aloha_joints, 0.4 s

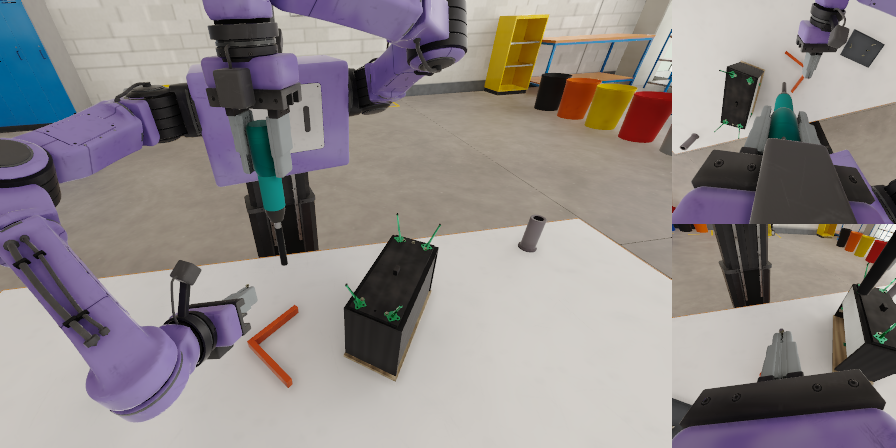R joints 90 38 63 75 17 -118 81, 425 -140 941, -75 53 -41, 45 85 27, 2. L joints 115 4 95 75 -21 -128 83, 443 -70 1181, 1 0 -100, -62 -79 0, 36. Torso joints 763. Base. Camera 824 -102 1334, -79 25 -56, 33 94 -4
[2.012, 0.069, 1.665, 1.316, -0.375, -2.237, 1.449, 0.39, 1.575, 0.660, 1.108, 1.313, 0.289, -2.052, 1.417, 0.02, 0.763, 0.000, 0.000, 0.000]

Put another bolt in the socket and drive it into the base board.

[2.013, 0.072, 1.666, 1.321, -0.375, -2.236, 1.450, 0.00, 1.583, 0.666, 1.096, 1.374, 0.447, -1.800, 1.660, 0.00, 0.764, 0.000, 0.000, 0.000]
